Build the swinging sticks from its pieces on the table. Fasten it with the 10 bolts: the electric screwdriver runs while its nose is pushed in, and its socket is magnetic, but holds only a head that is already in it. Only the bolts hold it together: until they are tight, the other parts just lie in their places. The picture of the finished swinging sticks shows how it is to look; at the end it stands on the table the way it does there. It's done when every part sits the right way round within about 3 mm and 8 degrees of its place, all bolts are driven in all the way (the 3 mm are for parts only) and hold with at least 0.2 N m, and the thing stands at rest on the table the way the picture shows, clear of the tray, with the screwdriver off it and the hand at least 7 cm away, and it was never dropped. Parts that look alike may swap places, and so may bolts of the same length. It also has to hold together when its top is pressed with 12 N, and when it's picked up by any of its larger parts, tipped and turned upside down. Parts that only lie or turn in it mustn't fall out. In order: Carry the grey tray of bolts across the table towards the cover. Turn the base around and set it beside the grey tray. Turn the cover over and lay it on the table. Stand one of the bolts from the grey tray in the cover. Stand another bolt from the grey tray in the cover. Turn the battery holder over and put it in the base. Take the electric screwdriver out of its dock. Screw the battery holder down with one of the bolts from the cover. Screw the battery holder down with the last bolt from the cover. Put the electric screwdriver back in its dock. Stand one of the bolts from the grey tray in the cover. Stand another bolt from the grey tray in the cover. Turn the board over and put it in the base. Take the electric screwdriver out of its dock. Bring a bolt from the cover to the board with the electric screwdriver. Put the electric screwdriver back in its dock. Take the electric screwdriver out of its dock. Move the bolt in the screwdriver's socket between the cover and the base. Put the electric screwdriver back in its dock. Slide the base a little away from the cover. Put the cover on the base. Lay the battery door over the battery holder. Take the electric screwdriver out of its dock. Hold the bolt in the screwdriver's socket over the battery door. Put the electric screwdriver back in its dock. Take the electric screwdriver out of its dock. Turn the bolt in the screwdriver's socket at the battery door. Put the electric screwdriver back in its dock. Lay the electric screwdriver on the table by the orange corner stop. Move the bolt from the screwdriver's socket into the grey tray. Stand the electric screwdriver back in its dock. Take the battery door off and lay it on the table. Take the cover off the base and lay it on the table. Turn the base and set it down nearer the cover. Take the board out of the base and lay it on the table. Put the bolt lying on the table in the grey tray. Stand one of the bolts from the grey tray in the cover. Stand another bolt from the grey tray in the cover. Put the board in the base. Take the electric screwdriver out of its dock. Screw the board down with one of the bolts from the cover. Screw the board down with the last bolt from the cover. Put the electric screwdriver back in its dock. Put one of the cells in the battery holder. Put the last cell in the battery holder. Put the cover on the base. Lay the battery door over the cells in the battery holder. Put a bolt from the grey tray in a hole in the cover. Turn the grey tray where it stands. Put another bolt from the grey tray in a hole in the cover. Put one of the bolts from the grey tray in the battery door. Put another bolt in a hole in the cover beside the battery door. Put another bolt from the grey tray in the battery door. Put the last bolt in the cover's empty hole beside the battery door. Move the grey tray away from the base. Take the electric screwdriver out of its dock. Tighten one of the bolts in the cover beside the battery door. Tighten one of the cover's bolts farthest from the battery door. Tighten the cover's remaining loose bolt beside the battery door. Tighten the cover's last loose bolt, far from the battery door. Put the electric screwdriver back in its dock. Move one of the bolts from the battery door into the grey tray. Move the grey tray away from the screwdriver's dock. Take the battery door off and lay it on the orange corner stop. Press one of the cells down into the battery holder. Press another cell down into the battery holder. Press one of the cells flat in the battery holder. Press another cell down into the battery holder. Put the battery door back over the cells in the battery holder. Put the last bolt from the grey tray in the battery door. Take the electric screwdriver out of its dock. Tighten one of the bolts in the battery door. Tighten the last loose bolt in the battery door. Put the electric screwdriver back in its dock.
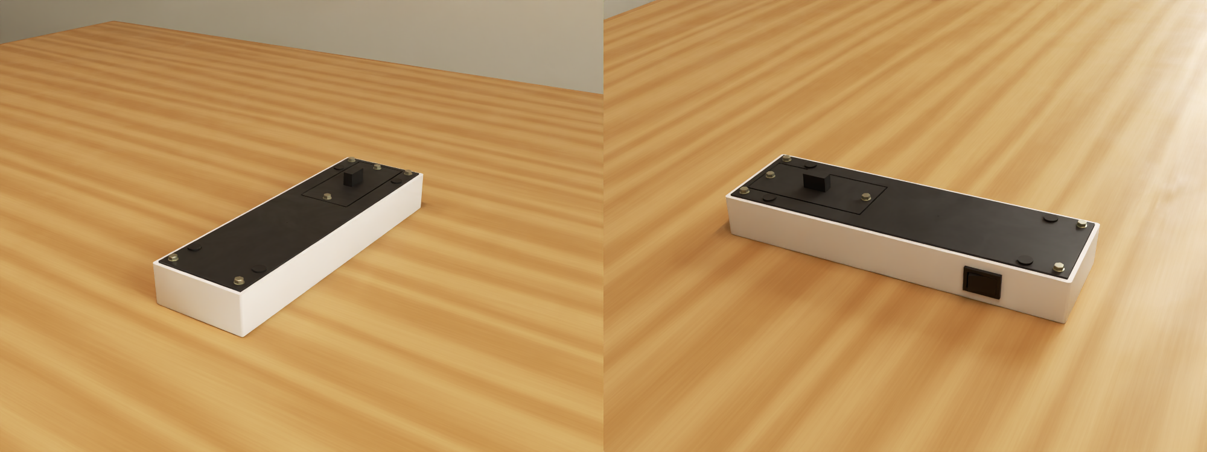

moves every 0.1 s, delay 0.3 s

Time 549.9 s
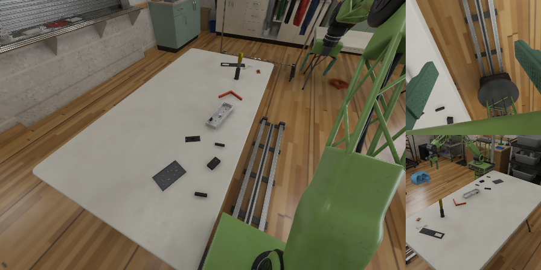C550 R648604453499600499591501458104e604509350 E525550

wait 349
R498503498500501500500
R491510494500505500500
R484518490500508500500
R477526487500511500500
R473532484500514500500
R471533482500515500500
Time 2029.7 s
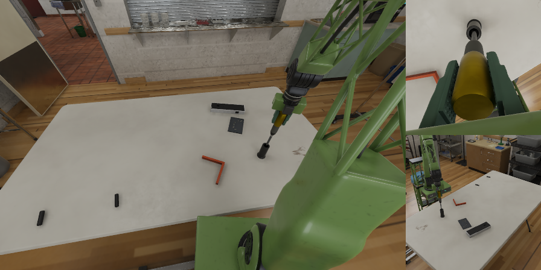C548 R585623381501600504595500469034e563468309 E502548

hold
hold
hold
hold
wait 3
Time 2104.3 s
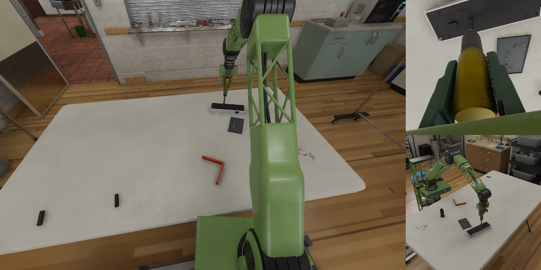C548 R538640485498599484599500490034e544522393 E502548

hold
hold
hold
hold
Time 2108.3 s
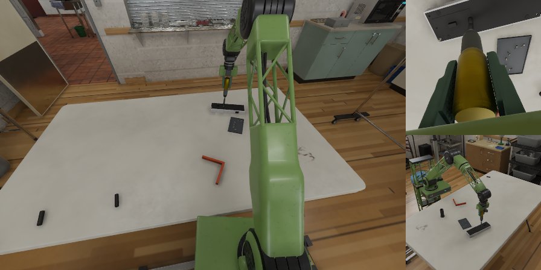C548 R538641485498599484599500490034e544522393 E502548

hold
hold
hold
hold
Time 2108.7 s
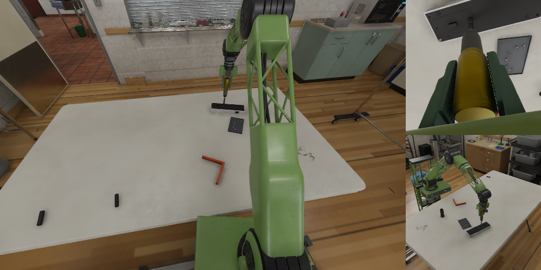C548 R538641485498599484599500490034e544522393 E502548

hold
hold
hold
R500500500
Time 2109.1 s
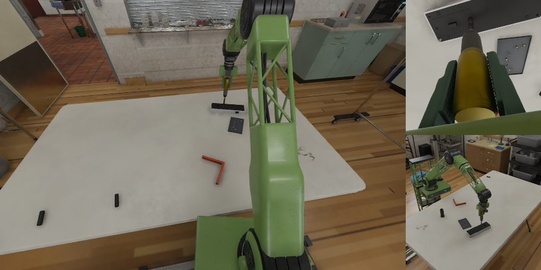C548 R538641485498599484599500490034e544522393 E502548

R500502500
hold
hold
hold
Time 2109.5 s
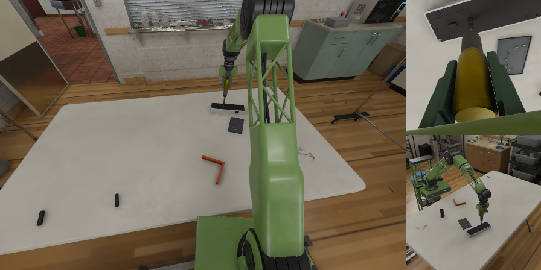C548 R538642485498599484599500490034e544522393 E502548

hold
hold
hold
hold
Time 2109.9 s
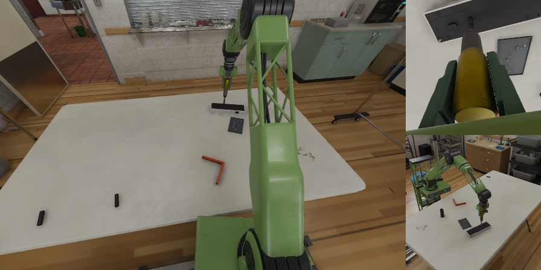C548 R538642485498599484599500490034e544523394 E502548

hold
hold
hold
hold
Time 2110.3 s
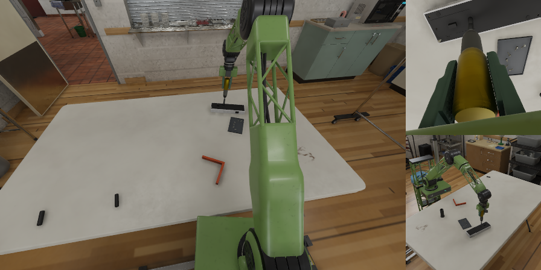C548 R538642485498599484599500490034e544523394 E502548

hold
hold
hold
R500500500
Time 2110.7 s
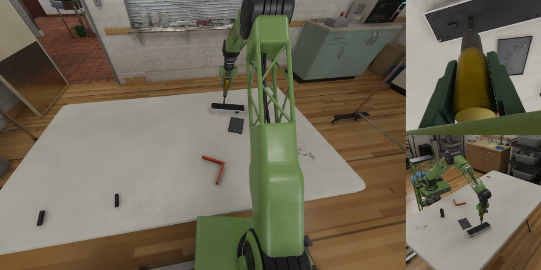C548 R538642485498599484599500490034e544523394 E502548

hold
hold
hold
hold
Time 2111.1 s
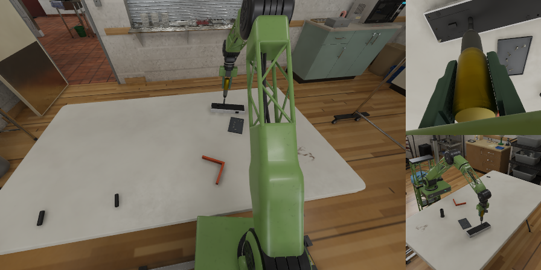C548 R538642485498599484599500490034e544523394 E502548

hold
hold
hold
R499499500500501501500
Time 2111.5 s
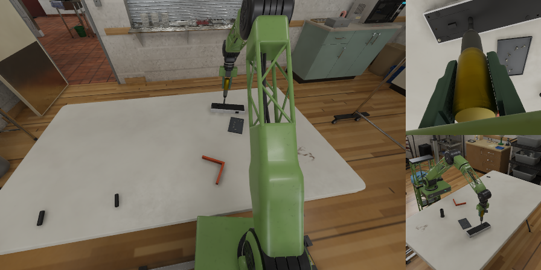C548 R538642485499599484599500490034e543523394 E502548

hold
hold
R500500500
hold
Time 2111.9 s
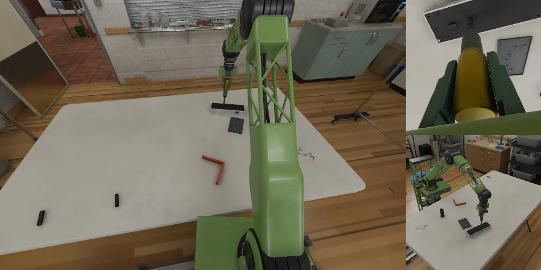C548 R538642485498599484599500489034e543523394 E502548

hold
hold
hold
R500500500
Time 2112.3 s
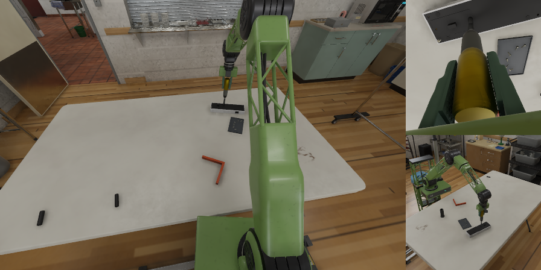C548 R538642485498599484599500489034e543523394 E502548

hold
R500502500
R500501500
hold
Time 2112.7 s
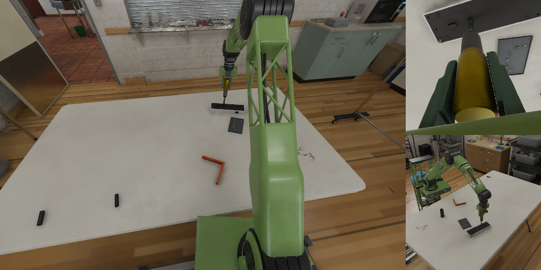C548 R538642485498599484599501489035e544523394 E502548

hold
hold
hold
hold
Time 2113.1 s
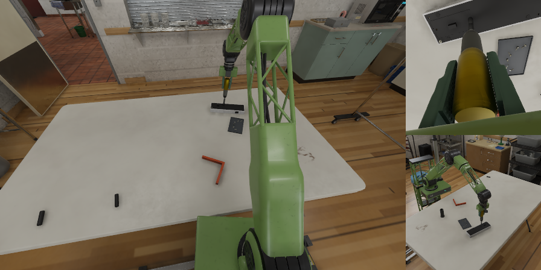C548 R538642486498599484599500489034e544523394 E502548

hold
hold
hold
hold
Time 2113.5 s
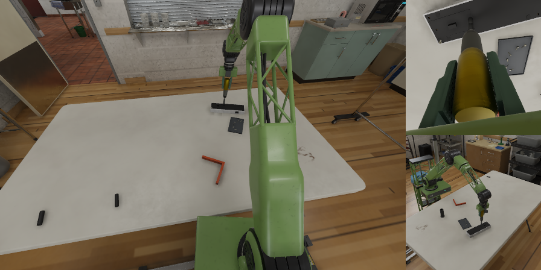C548 R538642485498599484599500489034e543523394 E502548

hold
hold
hold
hold
